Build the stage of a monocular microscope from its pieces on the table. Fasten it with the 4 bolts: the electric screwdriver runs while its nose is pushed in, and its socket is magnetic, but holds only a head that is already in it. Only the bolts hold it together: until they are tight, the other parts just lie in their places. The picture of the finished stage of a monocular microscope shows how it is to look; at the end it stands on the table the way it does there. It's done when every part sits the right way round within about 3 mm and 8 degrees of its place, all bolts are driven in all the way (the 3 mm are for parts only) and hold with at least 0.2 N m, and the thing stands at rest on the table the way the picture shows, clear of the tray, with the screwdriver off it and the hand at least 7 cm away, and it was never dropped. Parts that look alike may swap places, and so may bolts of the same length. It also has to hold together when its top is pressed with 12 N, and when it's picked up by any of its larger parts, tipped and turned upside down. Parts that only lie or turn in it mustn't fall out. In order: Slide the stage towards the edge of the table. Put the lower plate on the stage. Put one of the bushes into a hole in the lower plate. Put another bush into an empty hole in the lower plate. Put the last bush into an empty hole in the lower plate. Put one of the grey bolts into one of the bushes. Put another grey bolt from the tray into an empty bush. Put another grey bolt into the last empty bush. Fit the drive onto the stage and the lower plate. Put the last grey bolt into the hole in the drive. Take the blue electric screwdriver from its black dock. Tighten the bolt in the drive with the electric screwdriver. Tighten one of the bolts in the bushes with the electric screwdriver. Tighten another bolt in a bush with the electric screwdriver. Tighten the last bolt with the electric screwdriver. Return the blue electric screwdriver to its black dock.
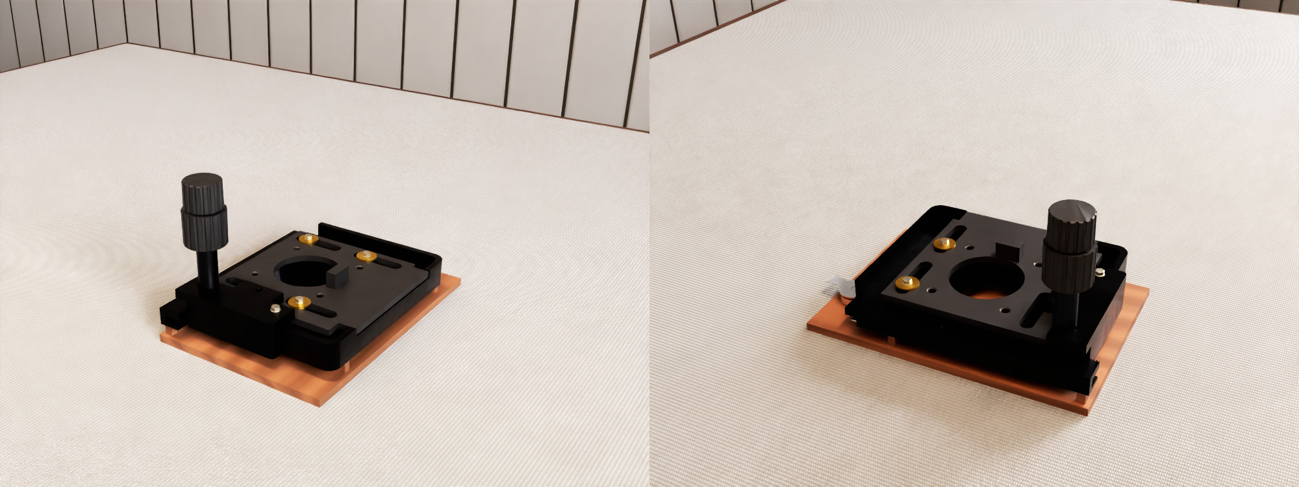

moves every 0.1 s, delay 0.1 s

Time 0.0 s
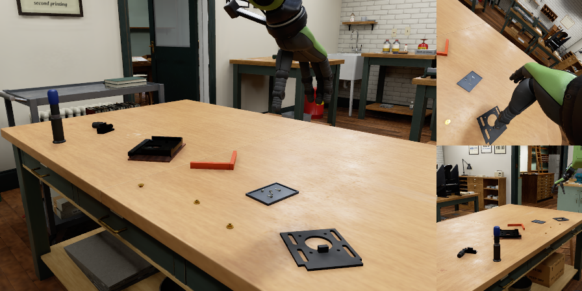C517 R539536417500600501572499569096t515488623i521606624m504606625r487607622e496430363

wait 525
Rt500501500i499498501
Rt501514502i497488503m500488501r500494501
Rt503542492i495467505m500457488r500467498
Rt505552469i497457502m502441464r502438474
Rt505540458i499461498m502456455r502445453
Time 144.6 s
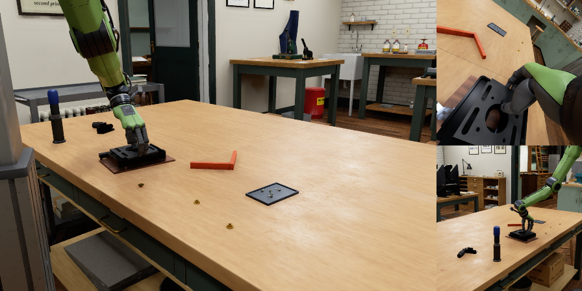C517 R440590518504600504556501417040t514520625i523574625m506577625r490543556e429507474

hold
hold
Rt503530491
hold
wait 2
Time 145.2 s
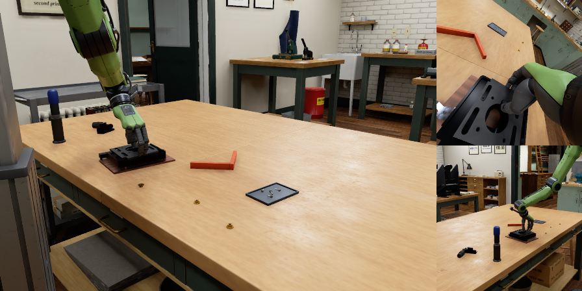C517 R440590518504600504556501417040t514520625i523574625m506577625r490543556e429507474

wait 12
R499500500500501500500
hold
R498500501
R498500500t502526493i499488497m500484494
R499501500t502522495i500490498m500486495
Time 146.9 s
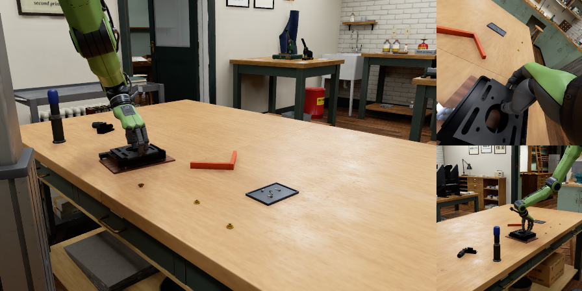C517 R440591518504600503555501417040t514520625i523574625m506577625r490543556e428507475

R499501500t502520495i500491498m500487495
R499501501t502519496i499492498
Rt502518496
R498500500
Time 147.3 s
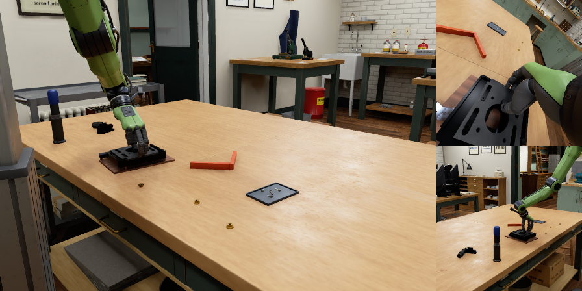C517 R440591518504600504555501417040t514520625i524574625m506577625r490543556e428507475

Rt502520496
Rt502521495
Rt502522495i499491499
hold
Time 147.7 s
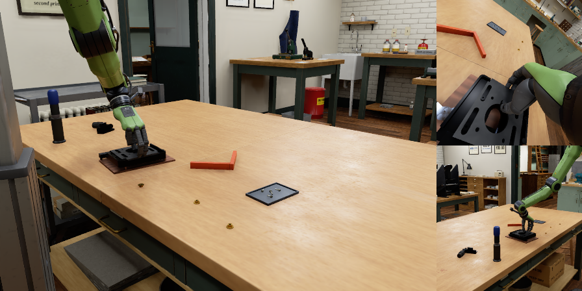C517 R440592518504600503555501417041t515519625i523573625m506576625r490543556e428507475

Rm500486496
Rm500487496
hold
Rt502521495
hold
Rt502520496i500492498
hold
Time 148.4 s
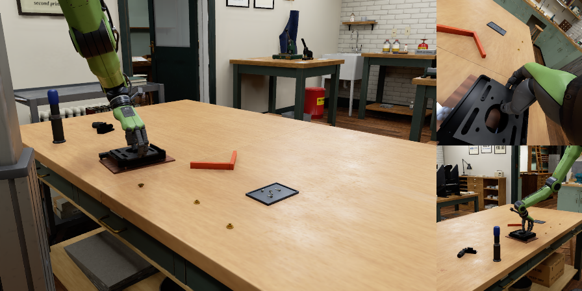C517 R440592518504600503555501417040t515519625i524573626m506576625r490543556e428507475

Rm500488496
hold
Ri499492498
Rm499487496
Rt502521495
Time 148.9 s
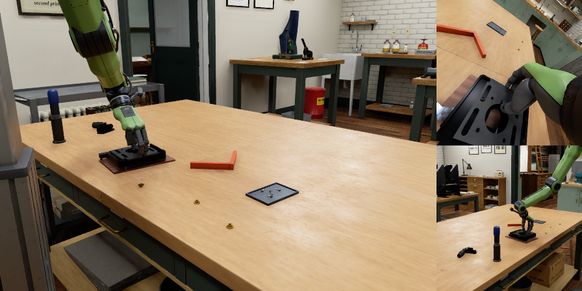C517 R440592518504600503555501417041t515519625i524573625m507576625r490543556e428507475

hold
Rt502522495i499491498
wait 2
R499500501
R500500501
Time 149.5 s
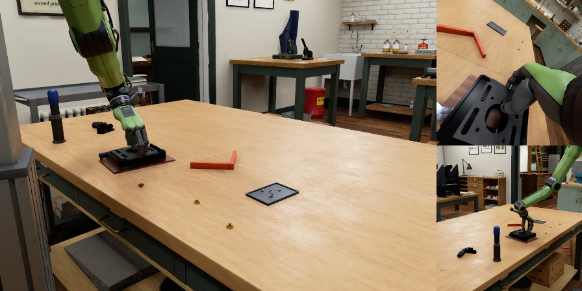C517 R440592518504600503555501417041t515519625i524573625m506576625r490543556e428507475

hold
hold
hold
hold
Rt503522495
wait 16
R499500501t502510498i500496499m500494498
Rt500499500i500501500m500501500
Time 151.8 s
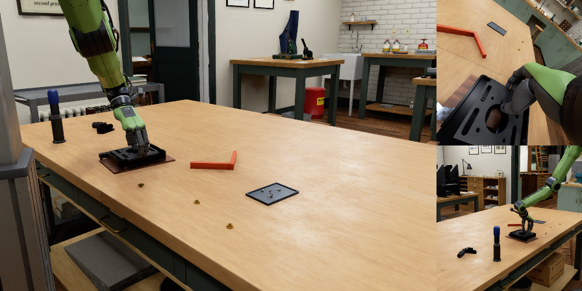C517 R440592518504600503555501417041t515519625i524574625m506577625r490543556e428507475

Rt500498500i500502500m500502500
R499499500t500497500i500503500m500503500
Rt500496500
Rt500496500i500503500m500500501r500498504
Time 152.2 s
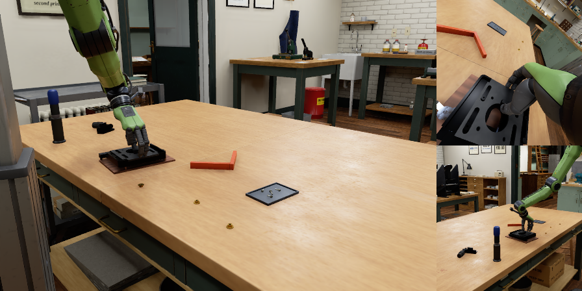C517 R440592518504600504555501417046t514516625i524576625m506579625r490543556e428507475

Rt500498499r500499505
Rr500499505
Rt501497500i500505500m500503500r500499505
R500499500r500499505
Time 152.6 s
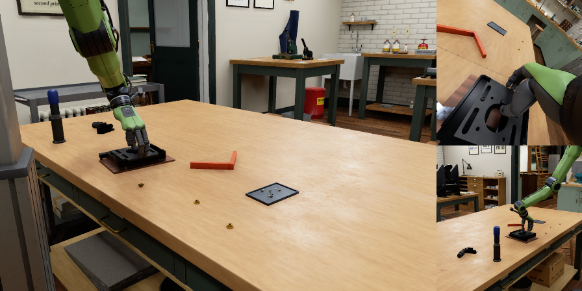C517 R440592518504600504555501417052t515513624i524580625m506580626r490541563e428507475

Rr500499504
Ri500500501
Rt500498500i500502500m500503500
R500499501t500498500i500502500
hold
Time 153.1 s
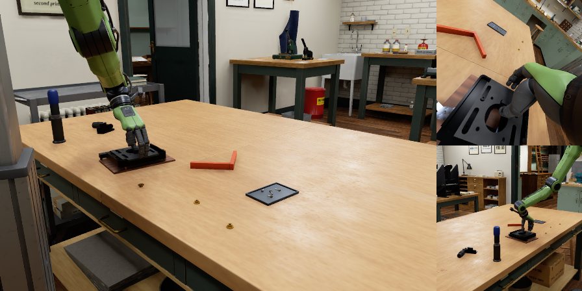C517 R440591518504600504555501417058t515510624i524583625m507584625r490541566e428507475

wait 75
R499499500
R499497500
R500494500500499500500
R500491500500498500500
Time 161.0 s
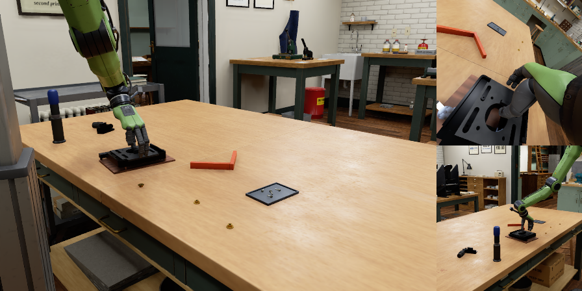C517 R440590518504600504555501417059t515510624i524584625m507584625r490541566e429507474

R500490500
R500491499500499500500
R500493499
R500496500
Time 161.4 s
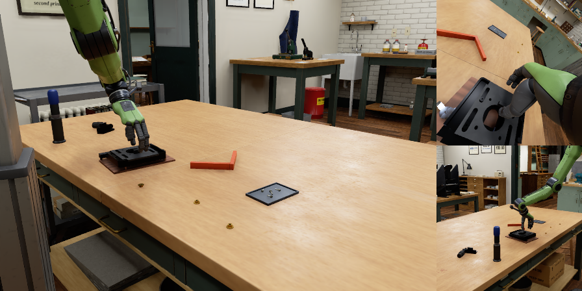C517 R440586518504600504557501418059t515510624i524584625m507584625r490541566e430508472

R501498500500500500500
hold
hold
hold
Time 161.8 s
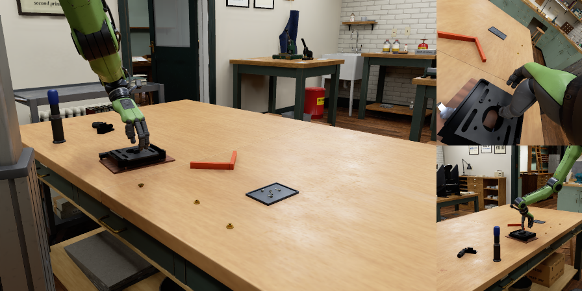C517 R440586518504600504557501418060t515509624i524585625m507584625r490541566e431508472

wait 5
Rt500498500i499502500m500498499
Rt500493501i498508501m499484493
Rt500486500i495515500m498469478
Rt500482499i494514500m499466461
Rt500485498i494513498m501476461
Ri496507498m501490476
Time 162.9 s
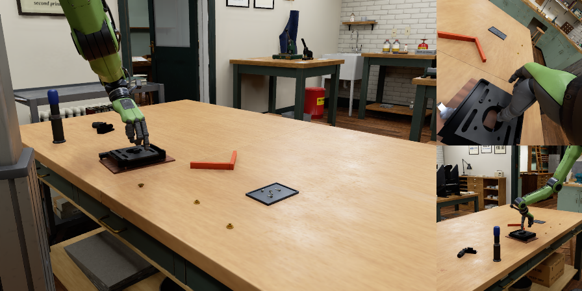C517 R440586518504600504557501418067t515493624i518601625m505549594r490541566e431508472

hold
Rm500499494
hold
hold
